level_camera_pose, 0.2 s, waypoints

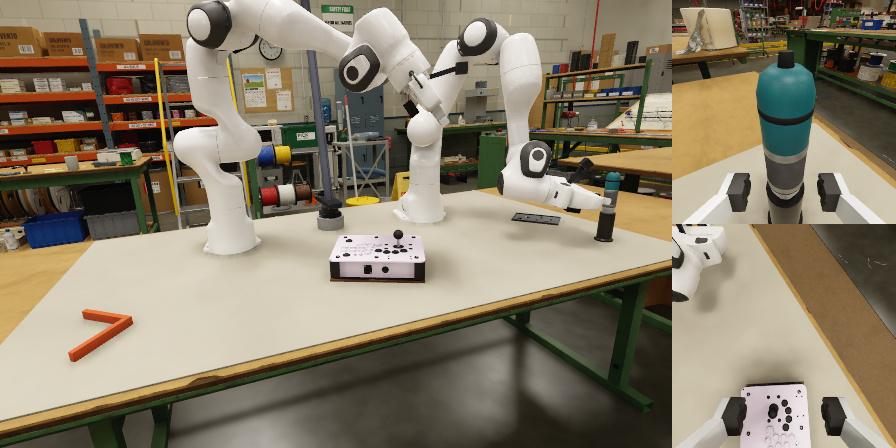R 243 30 890, 57 82 -11, -20 0 -98, 56. L 761 283 1072, 97 17 -19, -20 0 -98, 50. Camera 1172, -2 29 96, 100 5 0
R561508473557582489480500402056 L690571518597517481480500402050

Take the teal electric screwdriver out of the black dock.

R561507472 L696572517596518480480499402051
